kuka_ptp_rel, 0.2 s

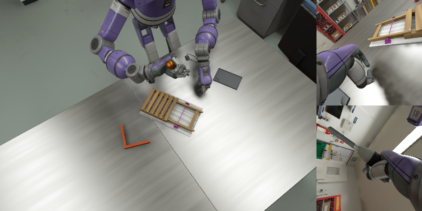R joints 28 50 1 107 -19 33 16, 543 -255 398, 97 22 12, -25 82 52, 0, tips 36 65 102, 20 37 70, 6 35 69, -9 32 63. L joints 41 10 -50 97 -1 -66 36, 464 -55 15, 5 -6 -100, -94 32 -6, 3, tips 18 -34 106, 18 -60 108, 7 -43 74, -10 -41 66. Torso joints 458. Base. Camera 899 -590 1100, -39 22 -89, 55 84 -3

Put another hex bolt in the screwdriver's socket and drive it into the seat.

L: PTP_REL {A1 0.00, A2 -0.07, A3 -0.02, A4 -0.29, A5 -0.05, A6 0.24, A7 0.02}
L: GRIP(2.7)
